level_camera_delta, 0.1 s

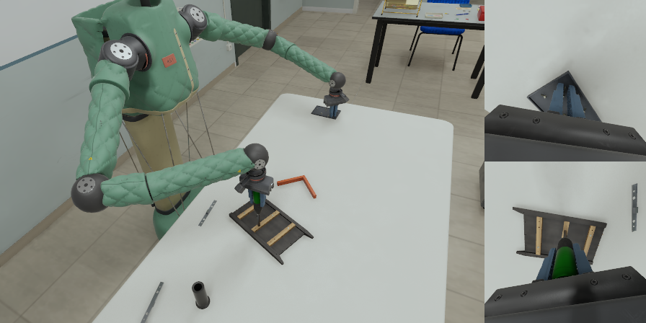R -10 851 773, -1 100 -1, -89 0 46, 31. L 443 996 1539, 0 100 0, -97 0 -23, 9. Camera 1011, -5 65 76, 100 8 0

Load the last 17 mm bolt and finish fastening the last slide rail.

R500505500500500500469 L500501500500500500491
